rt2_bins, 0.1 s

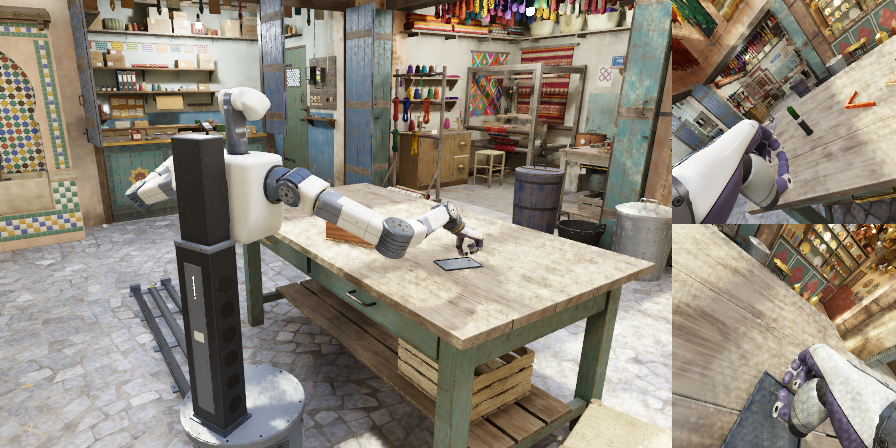R 559 -629 22, 10 -8 -99, 80 -58 13, 0, tips 18 36 106, 18 59 108, 6 43 74, -10 40 66, -21 39 59. L 480 461 252, 42 -7 -91, -89 16 -42, 0, tips 17 -41 106, 20 -50 107, 7 -44 64, -11 -43 57, -21 -41 52. Base. Camera -1023 -1104 609, 80 53 -28, 56 -83 -1

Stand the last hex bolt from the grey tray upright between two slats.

0 128 128 124 128 128 128 254 128 128 128 128 128 128 128 128 128 128 128 128 128 128 128 128 128 128 128 128 128 255 128 128 128 128 128 128 128 128 128 128 128 128 128 128 128 128 128 128
